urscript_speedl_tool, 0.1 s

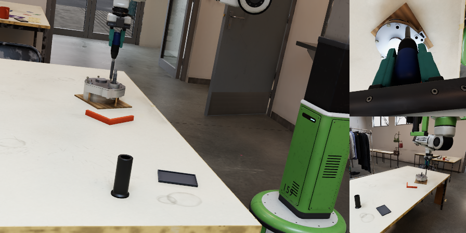R -204 310 2089, 0 100 -1, 97 0 25, 34. Base. Camera 553, 5 27 96, 99 -17 0

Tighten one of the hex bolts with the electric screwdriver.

speedl(in_tool([0.000, -0.001, 0.010, 0.00, 0.00, 0.00]), a=5)
rq_move(255)
set_base([0.000, 0.000, 0.00])
